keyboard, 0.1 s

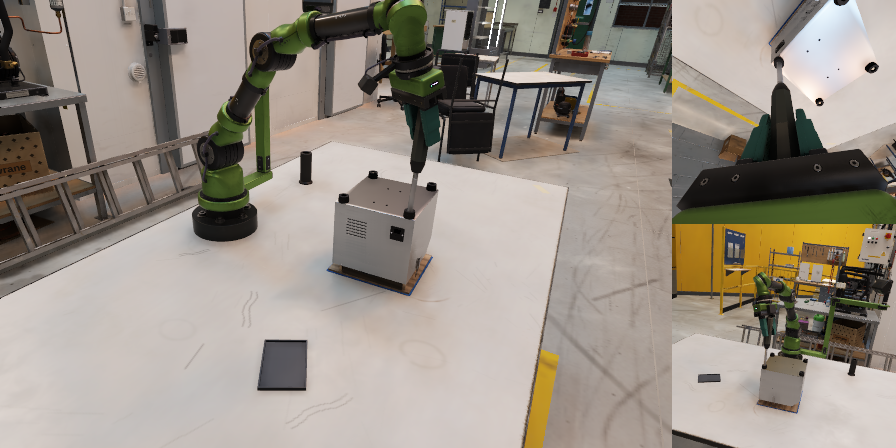R 176 215 823, 30 94 18, -49 -1 87, 33. Camera 563, 2 45 90, 100 -5 0

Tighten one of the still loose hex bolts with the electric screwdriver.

> x33
